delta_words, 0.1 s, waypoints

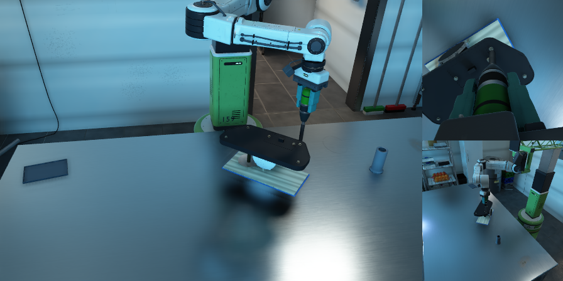R 299 562 1057, 0 100 0, 60 0 -80, 36. Base. Camera 844, 0 55 84, 100 0 0

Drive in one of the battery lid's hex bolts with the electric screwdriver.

R right 1 down 8 away 3 tipright 1 close 36 B500500500
